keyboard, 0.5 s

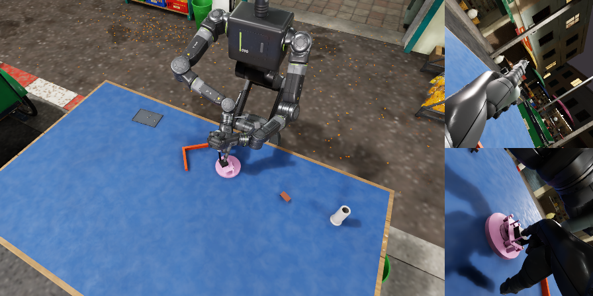R -3 1025 719, -27 91 -31, 12 -29 -95, 69, tips 15 -10 123, 14 103 124, 6 44 74, -10 40 66, -22 39 59. L -69 837 702, -85 -20 48, 47 10 88, 0, tips 68 -95 78, 22 -48 88, 5 -44 84, -11 -38 77, -29 -44 73. Base. Camera 1065, -1 81 59, 100 1 0

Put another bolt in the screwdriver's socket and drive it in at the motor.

R> d1 L> a1 r17 w1
